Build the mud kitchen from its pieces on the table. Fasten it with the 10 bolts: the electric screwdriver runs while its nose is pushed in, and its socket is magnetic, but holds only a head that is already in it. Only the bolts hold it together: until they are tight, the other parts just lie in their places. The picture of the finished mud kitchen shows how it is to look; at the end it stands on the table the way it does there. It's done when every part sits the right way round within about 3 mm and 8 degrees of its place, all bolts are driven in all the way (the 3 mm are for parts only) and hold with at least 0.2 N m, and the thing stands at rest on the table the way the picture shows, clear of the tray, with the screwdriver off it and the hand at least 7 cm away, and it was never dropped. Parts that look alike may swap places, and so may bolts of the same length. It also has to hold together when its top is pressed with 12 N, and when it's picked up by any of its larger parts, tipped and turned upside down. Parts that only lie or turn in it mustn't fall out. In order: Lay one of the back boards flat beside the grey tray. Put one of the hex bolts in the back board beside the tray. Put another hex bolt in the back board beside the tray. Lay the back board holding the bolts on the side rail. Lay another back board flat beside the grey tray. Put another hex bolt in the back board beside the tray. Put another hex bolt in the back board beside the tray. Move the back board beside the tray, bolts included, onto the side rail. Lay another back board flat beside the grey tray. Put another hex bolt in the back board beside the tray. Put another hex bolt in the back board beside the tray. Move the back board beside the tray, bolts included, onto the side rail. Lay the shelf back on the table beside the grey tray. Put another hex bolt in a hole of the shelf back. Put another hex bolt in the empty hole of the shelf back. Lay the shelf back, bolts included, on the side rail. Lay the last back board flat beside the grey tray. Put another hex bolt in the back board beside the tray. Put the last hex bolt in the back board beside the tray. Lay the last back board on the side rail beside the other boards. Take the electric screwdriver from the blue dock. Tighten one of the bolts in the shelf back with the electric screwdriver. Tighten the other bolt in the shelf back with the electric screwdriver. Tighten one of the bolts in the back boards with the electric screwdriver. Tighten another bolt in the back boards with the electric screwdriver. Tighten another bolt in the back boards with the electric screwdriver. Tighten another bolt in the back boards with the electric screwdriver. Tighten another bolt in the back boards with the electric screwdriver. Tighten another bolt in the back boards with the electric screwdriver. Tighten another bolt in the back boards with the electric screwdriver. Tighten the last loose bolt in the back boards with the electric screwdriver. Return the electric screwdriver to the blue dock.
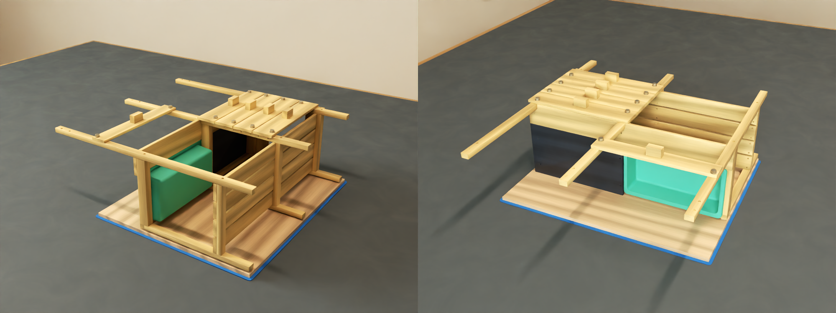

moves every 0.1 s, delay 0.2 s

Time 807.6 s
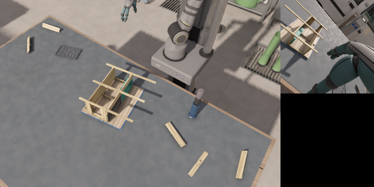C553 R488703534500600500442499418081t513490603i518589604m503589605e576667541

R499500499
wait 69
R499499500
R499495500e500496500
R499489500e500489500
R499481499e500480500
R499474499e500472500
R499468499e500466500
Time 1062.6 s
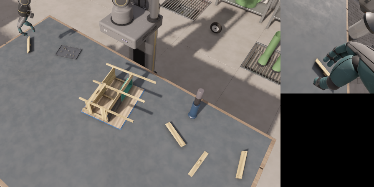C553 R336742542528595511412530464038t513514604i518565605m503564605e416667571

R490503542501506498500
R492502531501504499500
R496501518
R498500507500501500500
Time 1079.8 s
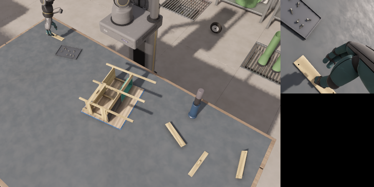C553 R357768576514594531461534414033t512515605i517565607m504557603e417668564

hold
Rt500493498m500500489
Rm500501494
hold
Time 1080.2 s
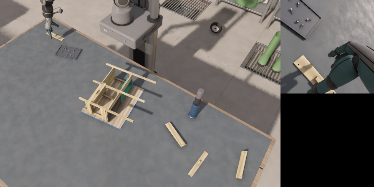C553 R357768576514594531461534414058t513491604i513588604m505536567e417668564

hold
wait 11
R500499500500501500500t500508501i500496501
R499498501500504500500t500511497i500491499
R498497501499509501500t500514492i500489495
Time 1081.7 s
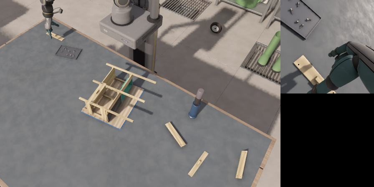C553 R357768576514594531461534414060t513490603i513588604m505537563e417668564

R498497502499515502500t500513487i500487488
R498496503499519503500t500511489i500489488
R498495504499521503500t500511493i500490492
R497495504499521504500t501510497i501490497
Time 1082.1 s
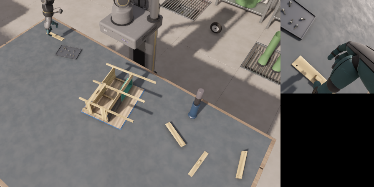C553 R357767576517595528450533420035t513507595i513572597m505537563e418667564

R497495504500521504500t501511499i501490499
R498494504500521504500t500505500i500498499
R498494504500521503500t500503499i501496498m500500498
R499494505500521503500t500505498i501493497m500500497
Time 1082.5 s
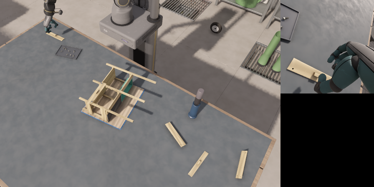C553 R356765578519596522429529436017t514519590i514560592m505537563e420664563

R498494504501521504500t501510496i502488495
R499494504501521504500t501509497i501490497m501500497
R500495505502521504500t501509497i501492498
R500496506502521505500t501505499m500500498
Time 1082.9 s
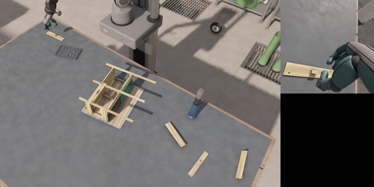C553 R356763579521596517415526455008t514525589i515554588m505537560e422661560

R500497506502520505500t500499501i499502502m500500501
R502499506503520506500t499491503i498509504m500499503e506494494
R505500504504519507500t499488504i498511504m500500504
R506502501505517509500t500492503i499507503m500499503
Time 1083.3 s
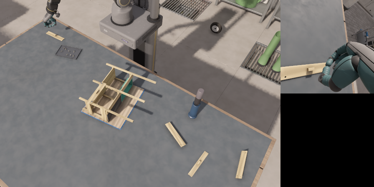C553 R356762582519597513404521483000t515531587i516548588m505537558e425660557

R510506500507516509500t500495501i499504501m500500502e507489509
R511507500507515509500t500497500i500503500e505486527
R511502503505515509500i500502500
R508496507501514510500
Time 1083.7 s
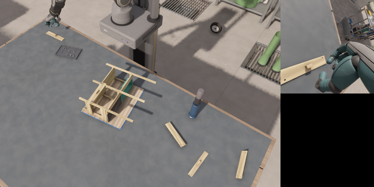C553 R359763582511598516401511506013t514521590i514558591m506536562e427656557

R508493514496515508500
R508491519492515507500
R508489523489514505500
R508489522489512504500
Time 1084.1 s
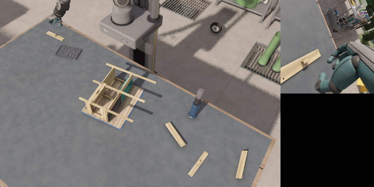C553 R362762586504599515403500525015t514520590i514559591m506536562e429652568

R506491518491510502500
R504494512494507501500
R502497507
R501499503498501500500
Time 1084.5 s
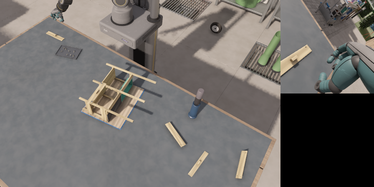C553 R364759593500600502408500539015t514520590i514559591m506536562e433648577

hold
R500500499500500500500
hold
hold
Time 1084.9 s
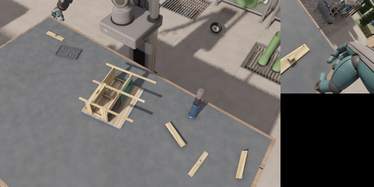C553 R365758594500600499409501541015t514520590i514559591m506536562e433647579

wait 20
R499501499
R497506496500501500500
R493513492500502500500
R488523485500503500500
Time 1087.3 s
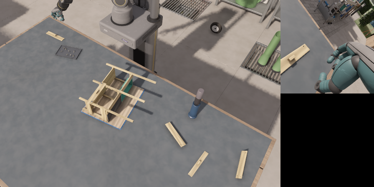C553 R365759594500600500409500541015t514520590i514559591m506536562e433648578

R484531480500505500500
R481535477500506500500
R480535478500506500500e473531482
R483530483500504501500
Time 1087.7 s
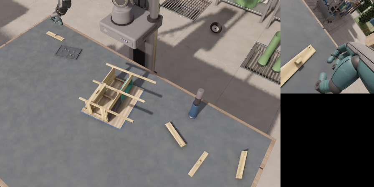C553 R362764590500600499410501543015t514520590i514559591m506536562e427653576

R489524489500503501500
R495517495
R498513498
R499509499500500500500
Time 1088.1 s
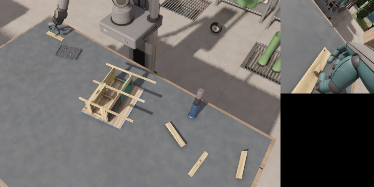C553 R355778583500600499413501550015t514520590i514559591m506536562e419663571

R500506500
R500504500
R500503500
hold
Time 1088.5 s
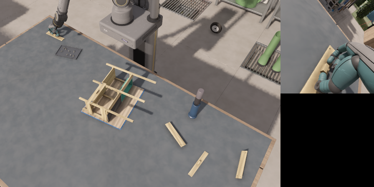C553 R355781582500600499414501550015t514520590i514559591m506536562e416667572

R499500499
R499500499
hold
hold
hold
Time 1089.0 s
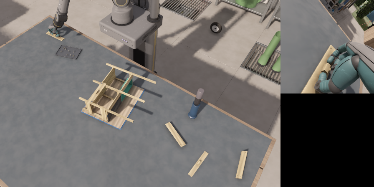C553 R355783582500600499414501550015t514520590i514559591m506536562e416667572

Ri500501500
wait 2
Ri499501500
hold
Rt500501500i500499500
Ri500498500
Rt500504499i501496499m500500498
Rt500505499i501495499m500500497
hold
Rt500504499i500497499m500500497
Rt500502500m500500497
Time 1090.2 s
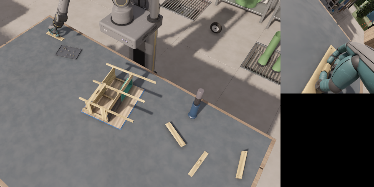C553 R355783582500600499414501550011t514523590i515556591m506536561e416667572

Rt500503499i500497499
Rm500500497
Rt501503499i501497499
Rt501503500i501497500m500500497
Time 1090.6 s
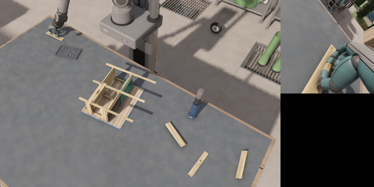C553 R355783582500600499414501550007t514526589i515554590m506536558e416667572

hold
Rt500504499i500496499m500501498
hold
hold
hold
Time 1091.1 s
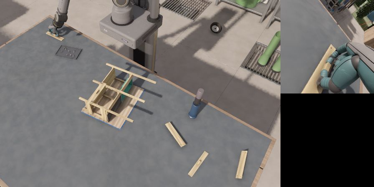C553 R355782582500600499414501550006t514527590i515553591m506537553e416667572

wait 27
R500498500
R500495500
R500490500
R500486499
R499484498501498500500
